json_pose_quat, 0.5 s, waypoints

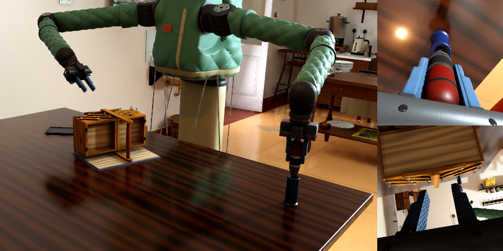R 674 -43 237, 7 82 -56, -100 9 0, 33. L 653 922 159, 0 1 -100, -26 97 1, 35. Camera 1954 1449 631, -78 -57 -27, -60 80 5
{"right": {"position": [0.674, -0.043, 0.237], "rotation": [0.345, -0.595, 0.653, 0.316], "gripper": 0.033}, "left": {"position": [0.653, 0.922, 0.159], "rotation": [0.001, 0.130, -0.992, -0.004], "gripper": 0.035}}

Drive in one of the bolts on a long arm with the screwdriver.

{"right": {"position": [0.673, -0.044, 0.238], "rotation": [0.346, -0.595, 0.653, 0.317]}, "left": {"position": [0.654, 0.905, 0.279], "rotation": [0.000, 0.139, -0.990, -0.004], "gripper": 0.025}}
